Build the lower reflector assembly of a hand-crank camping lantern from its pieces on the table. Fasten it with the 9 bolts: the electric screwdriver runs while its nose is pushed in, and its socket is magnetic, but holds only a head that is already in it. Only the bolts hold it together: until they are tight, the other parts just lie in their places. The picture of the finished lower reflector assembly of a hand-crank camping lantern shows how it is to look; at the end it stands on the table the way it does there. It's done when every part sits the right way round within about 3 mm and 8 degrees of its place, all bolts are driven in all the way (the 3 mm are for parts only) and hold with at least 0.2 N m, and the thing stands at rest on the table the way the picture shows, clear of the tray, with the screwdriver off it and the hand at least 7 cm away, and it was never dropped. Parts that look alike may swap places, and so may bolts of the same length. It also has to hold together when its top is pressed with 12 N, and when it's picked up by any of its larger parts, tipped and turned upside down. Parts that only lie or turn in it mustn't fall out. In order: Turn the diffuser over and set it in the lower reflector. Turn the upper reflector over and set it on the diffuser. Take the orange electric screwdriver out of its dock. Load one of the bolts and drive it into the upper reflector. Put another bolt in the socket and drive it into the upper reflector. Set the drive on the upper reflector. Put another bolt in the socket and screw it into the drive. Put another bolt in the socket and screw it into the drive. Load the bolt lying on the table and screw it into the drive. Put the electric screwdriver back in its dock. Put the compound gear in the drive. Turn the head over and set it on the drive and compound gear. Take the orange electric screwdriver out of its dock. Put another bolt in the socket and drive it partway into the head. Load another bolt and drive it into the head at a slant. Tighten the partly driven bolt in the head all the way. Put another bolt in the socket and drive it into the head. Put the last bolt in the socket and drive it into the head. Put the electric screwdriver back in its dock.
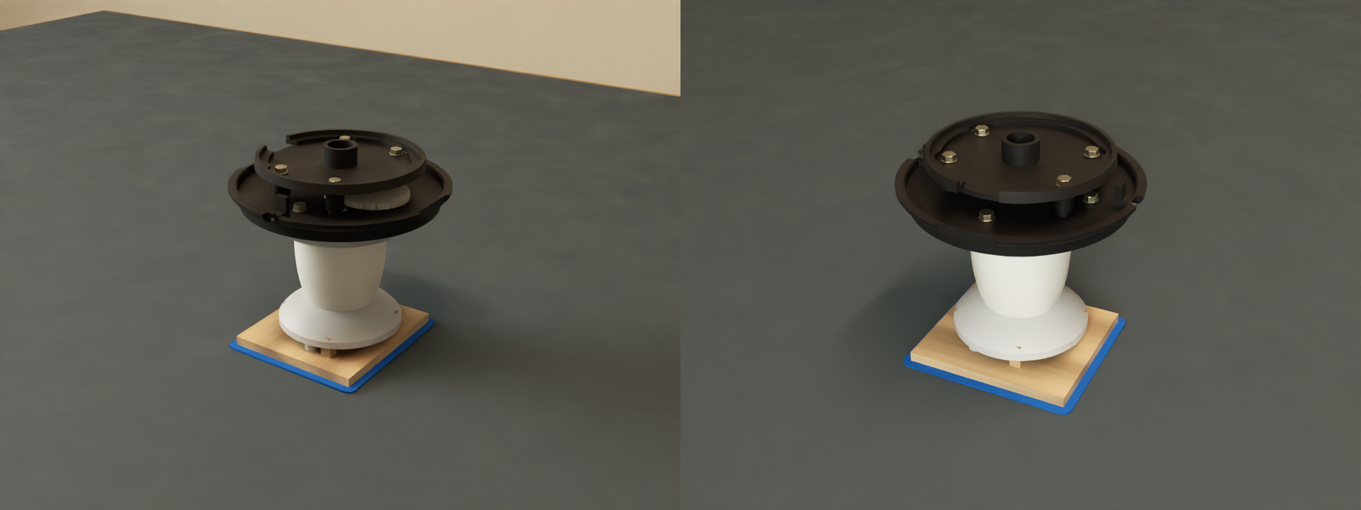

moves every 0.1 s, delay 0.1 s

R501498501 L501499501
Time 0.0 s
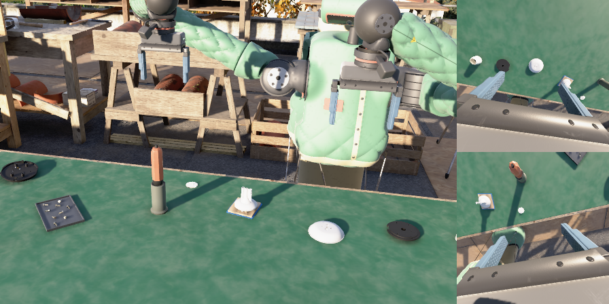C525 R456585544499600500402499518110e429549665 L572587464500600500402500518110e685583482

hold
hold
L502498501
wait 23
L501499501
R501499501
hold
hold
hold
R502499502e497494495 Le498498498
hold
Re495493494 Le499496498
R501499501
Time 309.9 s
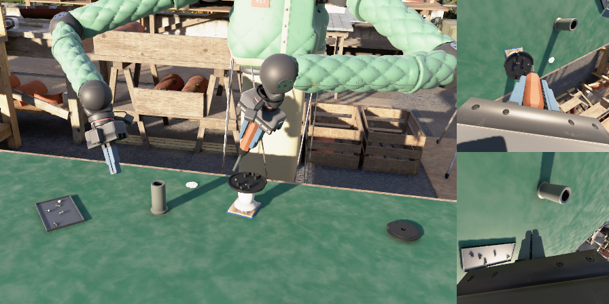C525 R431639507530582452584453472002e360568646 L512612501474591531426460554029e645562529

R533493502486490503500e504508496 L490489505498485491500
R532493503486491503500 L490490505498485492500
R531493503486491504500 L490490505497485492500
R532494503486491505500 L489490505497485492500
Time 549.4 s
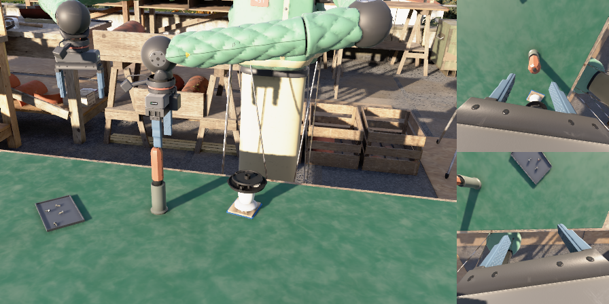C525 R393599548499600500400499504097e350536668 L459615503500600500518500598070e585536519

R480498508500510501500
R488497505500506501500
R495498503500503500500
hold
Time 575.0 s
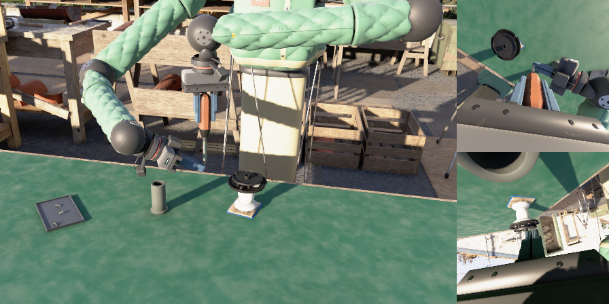C525 R486635511585548523474500597002e391601616 L487604509500600500404500474029e612532517

L501502501
L501502502
L501497501
R501497501
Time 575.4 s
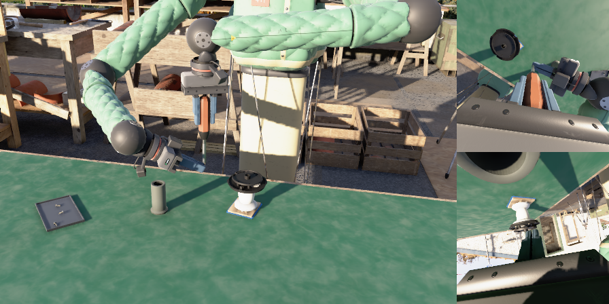C525 R486635511585548523474500597002e391601616 L487605509500600500404500474029e612532517

hold
hold
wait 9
L503498502
L504498502
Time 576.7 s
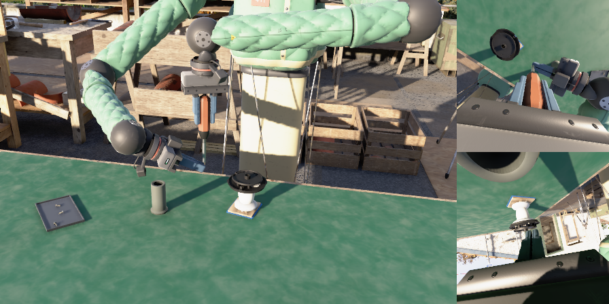C525 R486635511585548523474500597002e391601616 L487605509500600499404500474029e612532517

L503498503
L501498503
L499498501
L499498500
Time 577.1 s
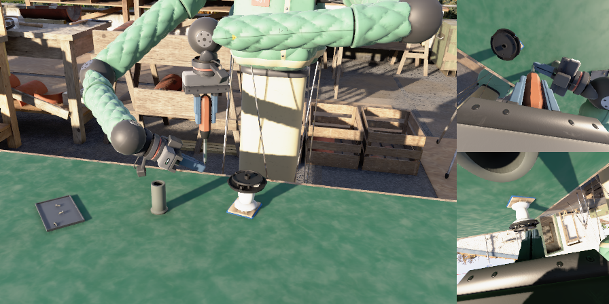C525 R486635511585548523474500597002e391601616 L487605509500600499404500474029e612532518

L500498499
L502498500
L503498501
L503497502
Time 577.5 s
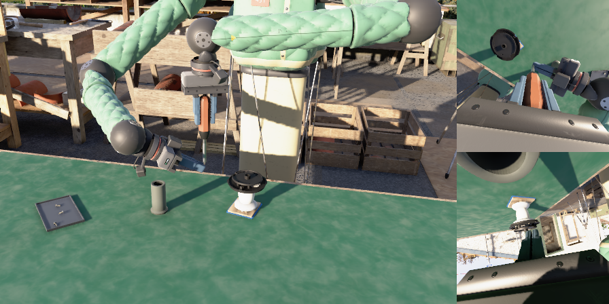C525 R486635511585548523474500597002e391601616 L487605509500600500404500474029e612533518

L502497502
L500498502
L499498502500507500500
L500498501500515500500
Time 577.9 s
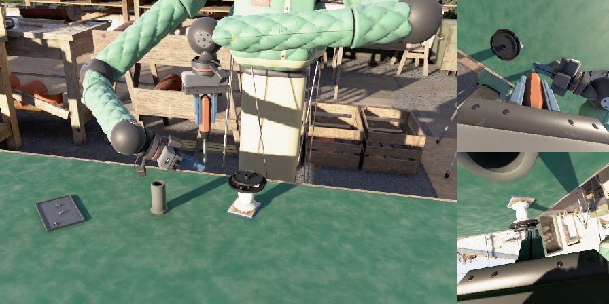C525 R486635511585548523474500597002e391601616 L487605509500600499403500478029e612532518

L501498500500519500500
L502498500500519500500
L502498501500519500500e496500500
L502498502500518500500
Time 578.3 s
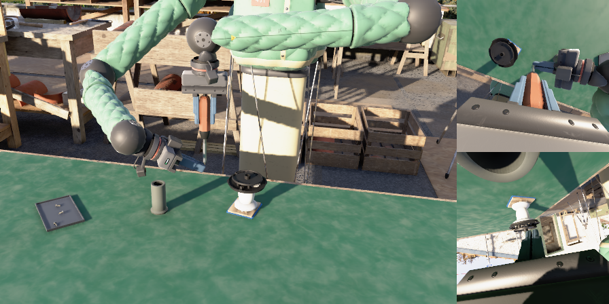C525 R486635511585548523474500597002e391601616 L486605509500600500400500506029e612532518

L501498502500519500500
L500499502500519500500
L500498501500518500500
L500498500500519500500
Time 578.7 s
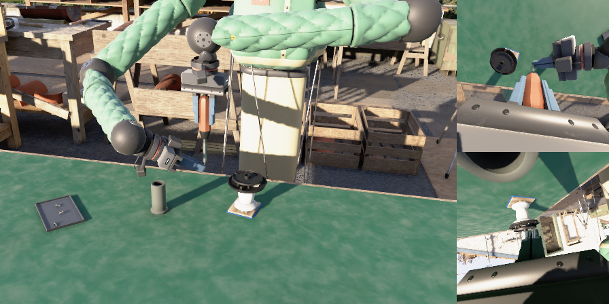C525 R486635511585548523474500597002e391600616 L486605509500600499406500534029e612532517

L501498500500519500500e494500499
Re505505494 L501498501500518500500
L500498502500519500500
L500496502499519500500
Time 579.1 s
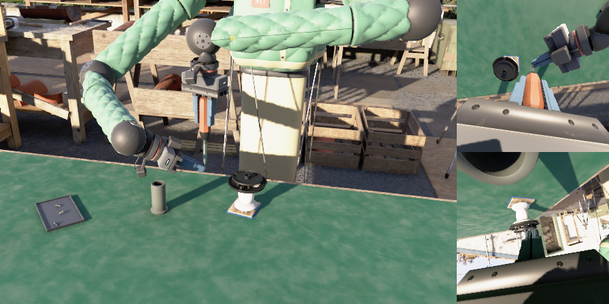C525 R486634511585548523474500597002e391601616 L485604509500600500420500560029e611530517

L501500503500519500500
L501499501500518500500
L500499501500511501500
hold
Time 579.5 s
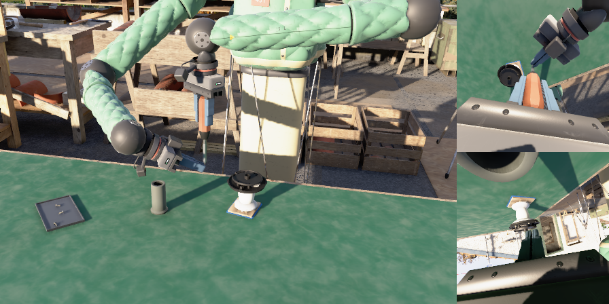C525 R486635511585548523474500597002e391601616 L485605510500600499436500577029e611530517

hold
hold
hold
L501497501
hold
L501497501
L501497501
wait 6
L501497501
hold
hold
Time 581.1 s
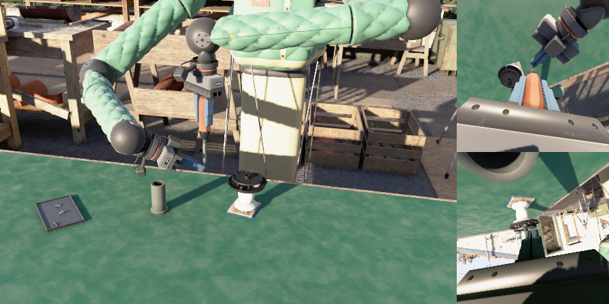C525 R486635511585548523474500597002e391601616 L485605510500600500437500577029e611530517

hold
hold
hold
hold
hold
R501499501500500500514
R501499501500500500510
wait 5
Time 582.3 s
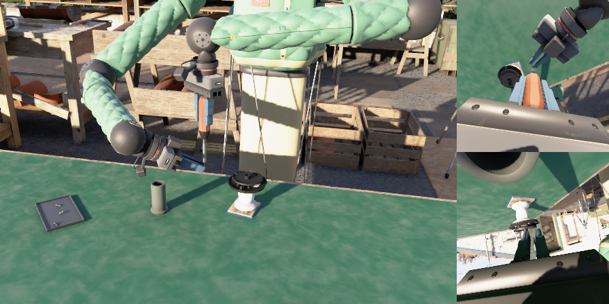C525 R486635511585548523474500597012e391601616 L485605510499600500437500577029e611530517

hold
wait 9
L502497501
R499499500 L501495501
R496500500 L502492501
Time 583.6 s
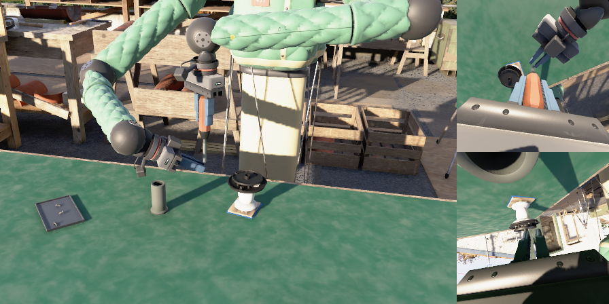C525 R485635511585548523474500597012e391601616 L485604510499600500437500577029e612530517

R488500498499500502500 L507489502
R480501496498500504503 L514488503
R471500495496499508500 L526492504
R464499495495498511500 L538497505e531500504
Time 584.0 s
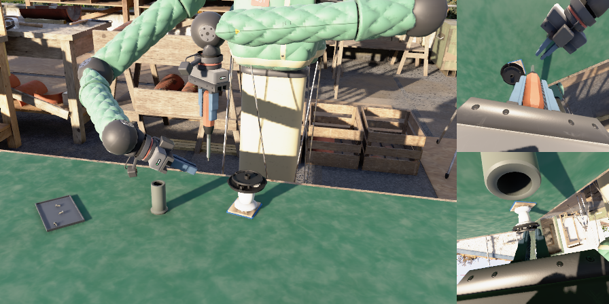C525 R477636509581554522473501596012e388598617 L491601510499600499437500577029e618528518

R459497494494498513500 L547501506
R455497494493498515503 L552504507
R454499494492498516503 L550508508e542507510
R453501494492498517503e487481497 L545508506
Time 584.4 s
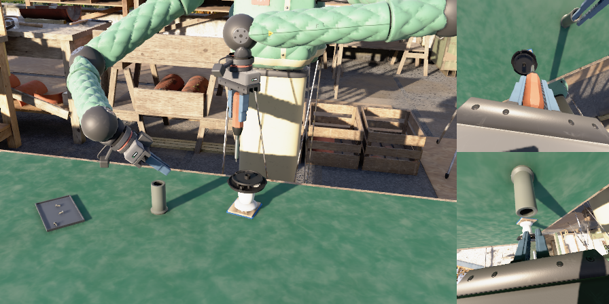C525 R457636507567572517470505595015e381589618 L512604513499600499437500577029e638529522

R453503494493498517494 L532509504
R454503492493497516500 L520510502
R454508492493497517500 L510510501
R455508492493497517500 L502506499
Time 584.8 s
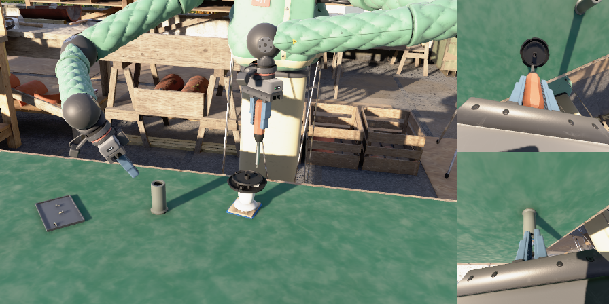C525 R436639504547588511465507593007e375580619 L522609513499600500437500577029e647531524

R455508492494497517500 L500503500
R457509493494497517500e498489494
R456511493494496517500
R454513493494496517500
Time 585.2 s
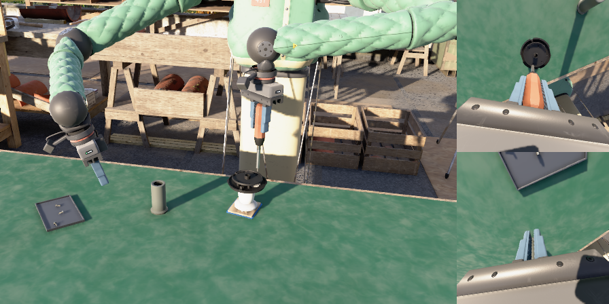C525 R416644500523597505458505591007e372575620 L522610513499600500437500577029e647531524

R456516493494497517500
R456519494494497517500
R460521495495497515500
R467520496496497513500e505502492
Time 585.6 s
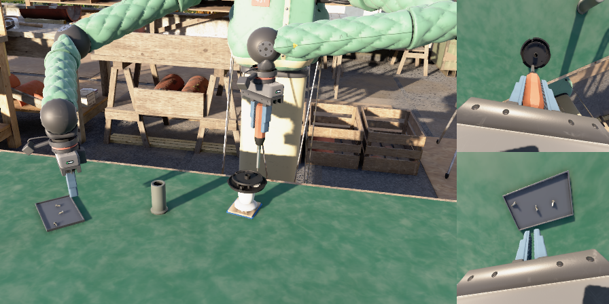C525 R396653497499600498453501588007e371574621 L522610513499600500437500577029e647532524

R477519497497498510500
R486517498498499506500
R494512499
R498506501
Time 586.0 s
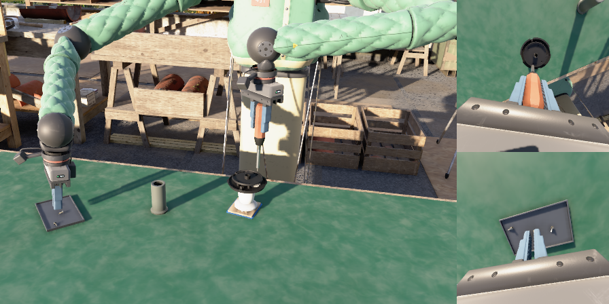C525 R388661496489599495451499587007e372575620 L522610513499600500437500577029e647532524

R501501501
hold
hold
hold
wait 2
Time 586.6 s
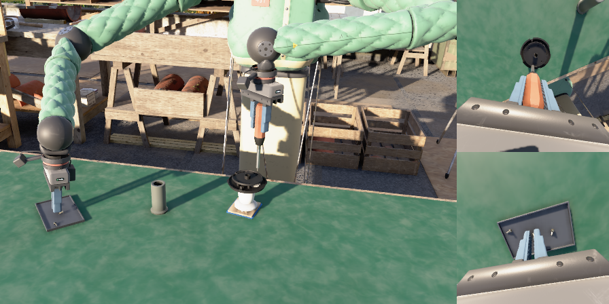C525 R388662496489599495451499587007e372575620 L522610513499600500437500577029e647532524

R501498501
hold
hold
hold
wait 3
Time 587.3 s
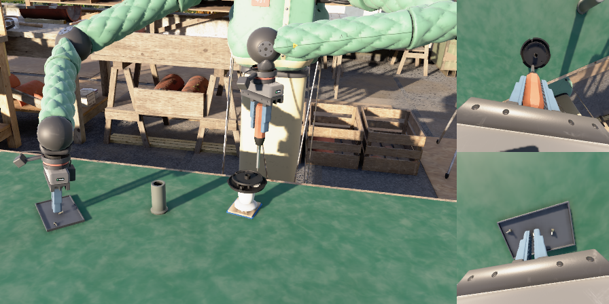C525 R388662496489599495451499587007e372575620 L522610513499600500437500577029e647532524

hold
hold
hold
hold
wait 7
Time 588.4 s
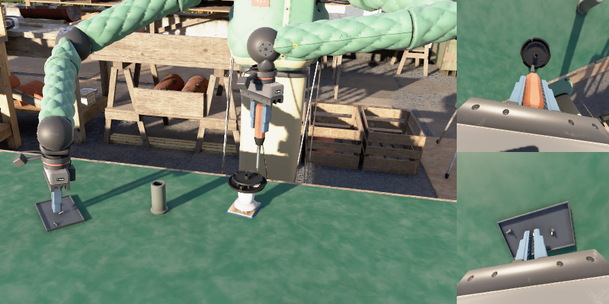C525 R388662496489599495451499587007e372575620 L522610513499600500437500577029e647532524

L498499502
L493500503
L491502503
L495503503
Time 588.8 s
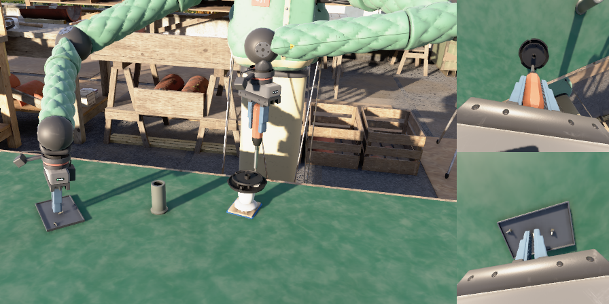C525 R388662496489599495451499587007e372575620 L519611514499600500437500577029e644532524

L500502502
L502501502
L502500501
L501500501
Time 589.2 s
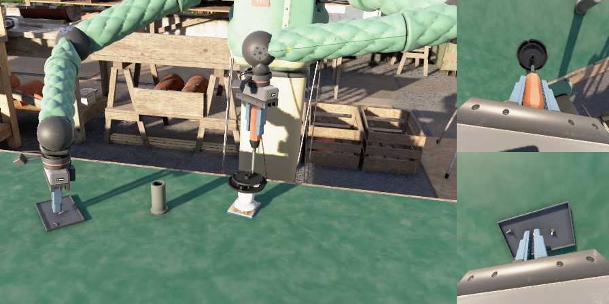C525 R389662496489599495451499587007e372575620 L519612514499600500437500577029e644533524

hold
hold
L501499501
L501500501
hold
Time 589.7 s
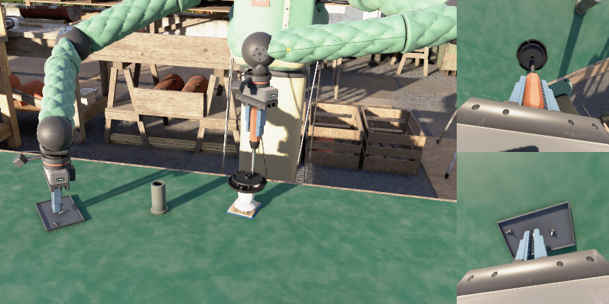C525 R388662496489599495451499587007e372575620 L519613514499600500437500577029e644534523

hold
hold
hold
hold
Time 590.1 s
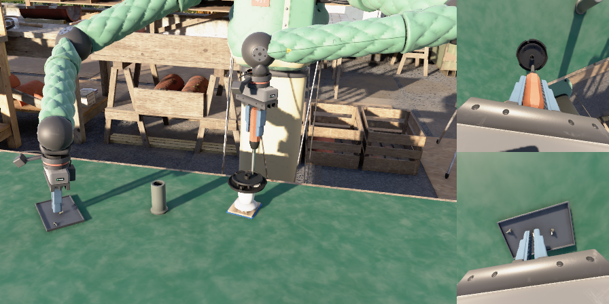C525 R388662496489599495451499587007e372575620 L519613514499600500437500577029e644534523

hold
L502499501
L503499501
hold
L501499500
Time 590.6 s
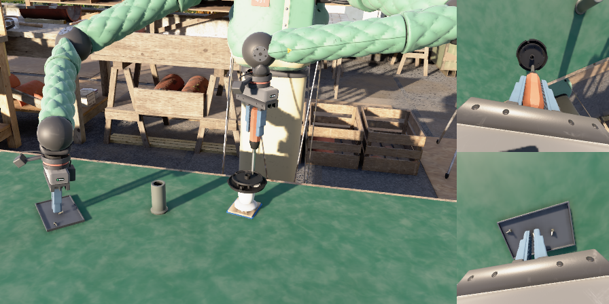C525 R388662496489599495451499587007e372575620 L519613514499600500437500577029e645534524

L500499500
L499499502
L500499503
L501499503
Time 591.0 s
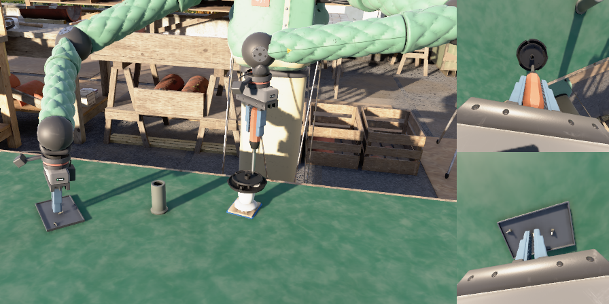C525 R388662496489599495451499587007e372575620 L518613514500600499437500577029e644534523

L503499502
L503499502
L502499501
L501499500
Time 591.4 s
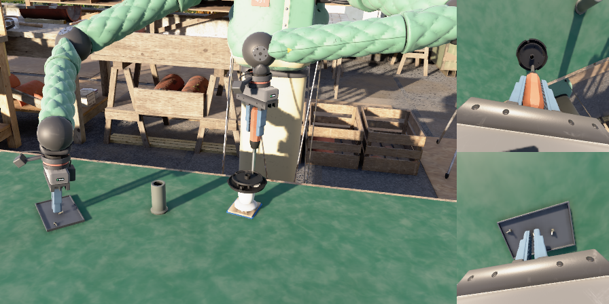C525 R389662496489599495451499587007e372575620 L519613514499600499437500577029e645534524

L500499500
hold
L500499501
L501499502
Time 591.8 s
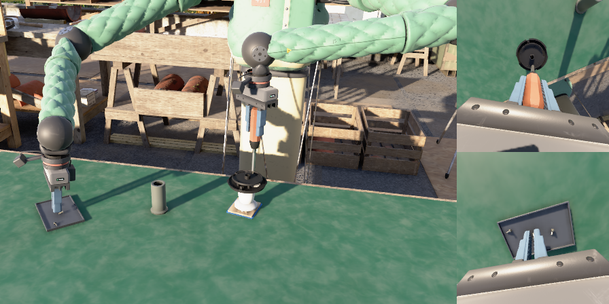C525 R388662496489599495451499587007e372575620 L519613514500600500437500577029e644534523

hold
hold
L501500501
hold
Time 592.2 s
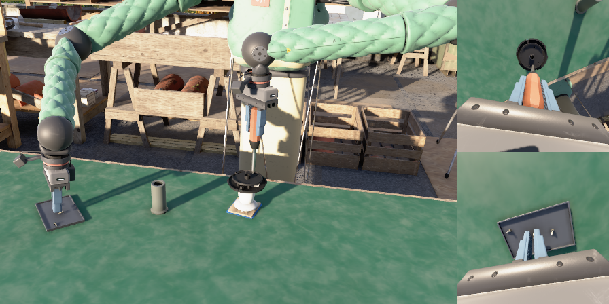C525 R389662496489599495451499587007e372575620 L519613514500600499437500577029e644534524

hold
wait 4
L501499502
L500498503
L499498502e494500498
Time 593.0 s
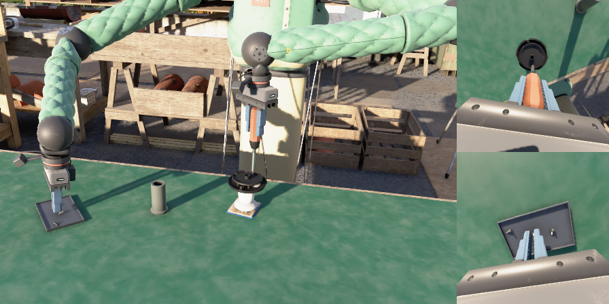C525 R388662496489599495451499587007e372575620 L519613515500600499437500577029e644534523

L499498499
L500498498
L503498498
L504498499
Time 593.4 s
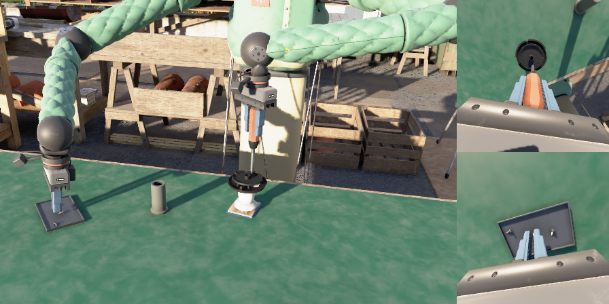C525 R388662496489599495451499587007e372575620 L518613514499600500437500577029e644533523

L504498501
L502498503
hold
L500498502
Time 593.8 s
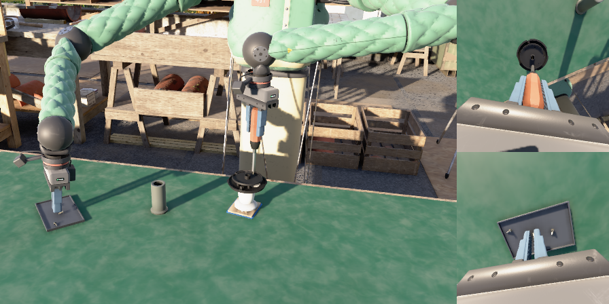C525 R389662496489599495451499587007e372575620 L519613514499600500437500577029e644533523

L499498501
hold
L501498500
L502498500
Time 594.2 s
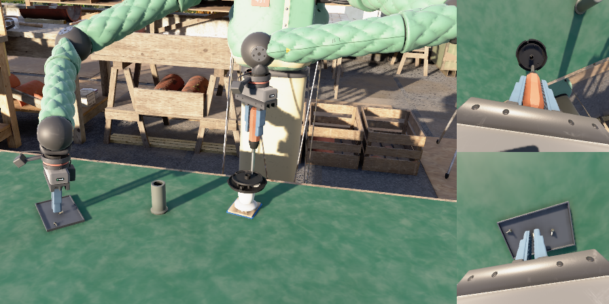C525 R388662496489599495451499587007e372575620 L518613514500600500437500577029e644533523

L503498501
L503498502
L502498503
hold
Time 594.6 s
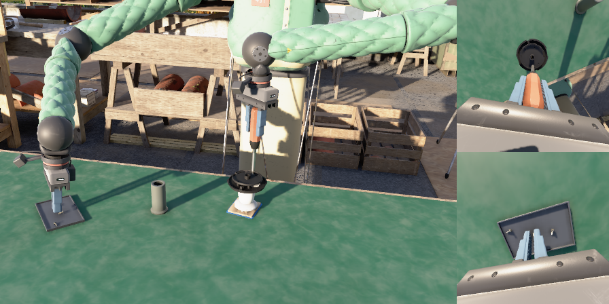C525 R389662496489599495451499587007e372575620 L519613514499600500437500577029e644533524

hold
L501499500
hold
L501500501
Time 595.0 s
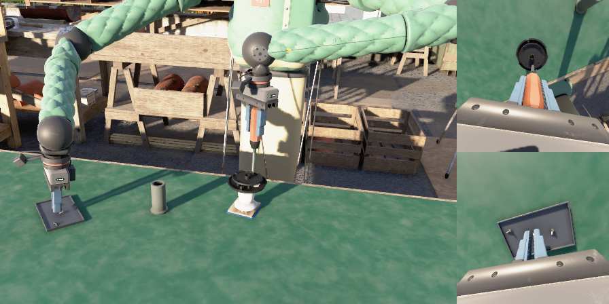C525 R388662496489599495451499587007e372575620 L519613514500600500437500577029e644533524

hold
hold
hold
hold
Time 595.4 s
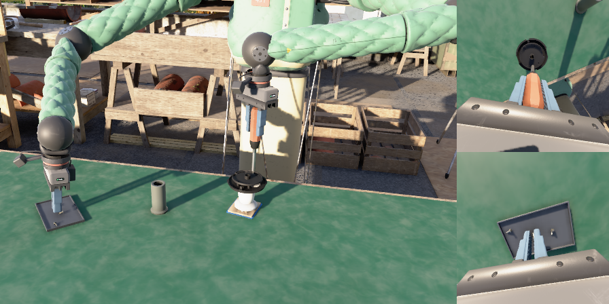C525 R388662496489599495451499587007e372575620 L519613514500600500437500577029e644533523

L501499501
L501497501
L501495500
L501491501
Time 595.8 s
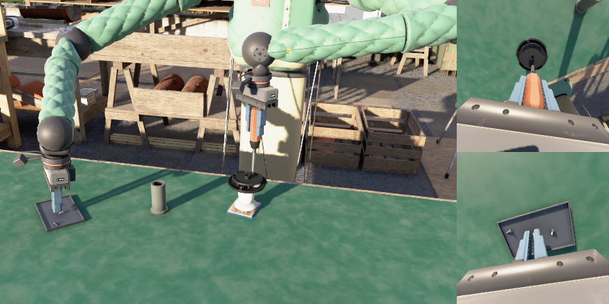C525 R388662496489599495451499587007e372575620 L519613514499600500437500577029e644533524

L501490502
L501491501
L501493501
hold
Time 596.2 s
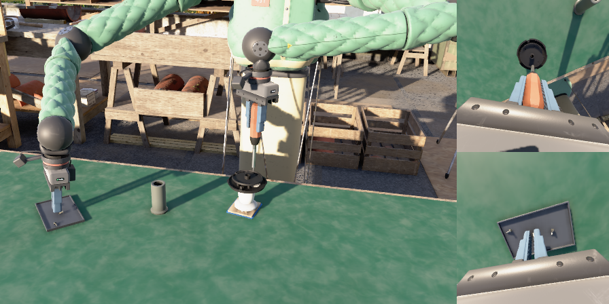C525 R388662496489599495451499587007e372575620 L519610514499600499437500577029e644532524

hold
hold
hold
hold
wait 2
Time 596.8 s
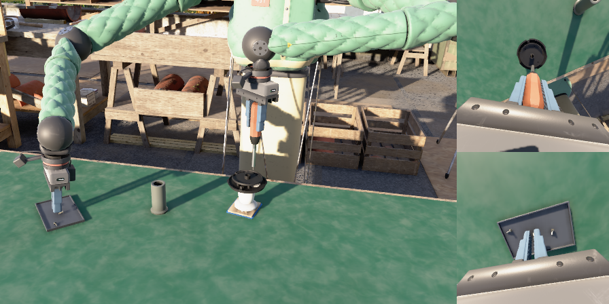C525 R388662496489599495451499587007e372575620 L519610514499600500437500577029e644532524

hold
hold
hold
hold
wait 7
